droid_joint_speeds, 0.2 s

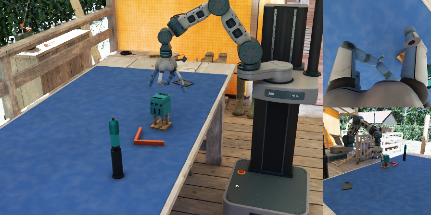R joints 54 24 27 101 0 52 -68, 246 -522 133, 0 0 -100, 99 -16 0, 3, tips 0 -11 127, 97 0 156, 0 11 127, -98 0 156. Torso joints 572. Base. Camera 1994 89 823, -86 -32 -40, -33 94 -3

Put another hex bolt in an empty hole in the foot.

[-0.03, -0.46, 0.00, -0.18, 0.01, 0.19, -1.35, 1.00, 0.000, 0.000, 0.000, 0.000, 0.000, 0.000, 0.000, 0.000, 0.000, 0.000, 0.000, 0.000, 0.000, 0.000, 0.000, 0.00]
